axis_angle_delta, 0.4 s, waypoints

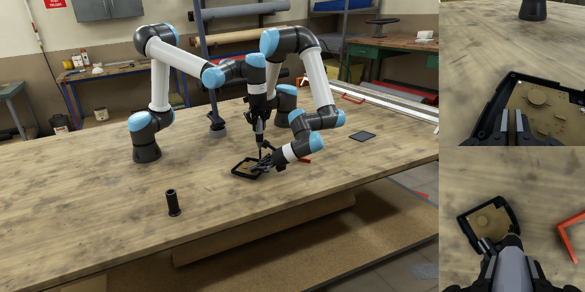R 431 53 204, 0 2 -100, -15 99 2, 32. L 490 0 37, -50 -71 -50, -82 57 1, 6. Camera 1444 -449 684, -85 27 -45, 34 94 -9

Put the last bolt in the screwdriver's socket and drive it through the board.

right position: 0.0 0.0 -0.4; gripper: 2.2
left position: 0.0 0.0 -0.3; rotation: -0.85 0.47 -0.21 0.1; gripper: 0.8
